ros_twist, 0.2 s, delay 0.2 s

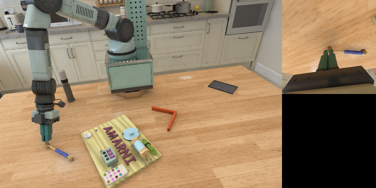R 370 -398 43, 39 -15 -91, 30 95 -3, 6. Camera 945 -31 575, -84 8 -54, 13 99 -7

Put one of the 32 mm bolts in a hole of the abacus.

twist: {linear: {x: 0.001, y: 0.000, z: -0.017}, angular: {x: 0.00, y: 0.00, z: 0.00}}
gripper: {position: 0.000}
